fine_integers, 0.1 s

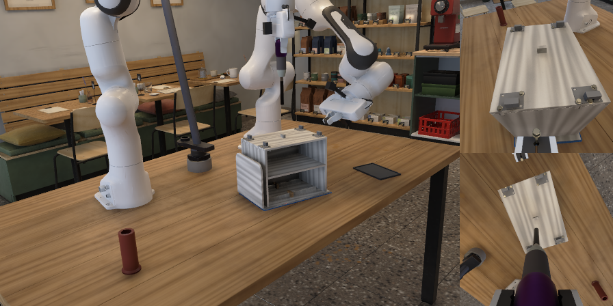R 434 10 1241, 1 1 -100, 80 -60 0, 36. L 503 164 991, -30 -82 -50, -93 38 -6, 2. Camera 1325 -1063 1343, -70 65 -30, 69 72 -6
43358,1050,124051,-28061,-13982,-154,3646,50252,16403,99095,11906,-18333,7603,174

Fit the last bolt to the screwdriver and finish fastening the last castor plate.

43344,1024,124124,-28064,-13982,-156,2668,47864,12252,101772,11081,-16373,8425,0
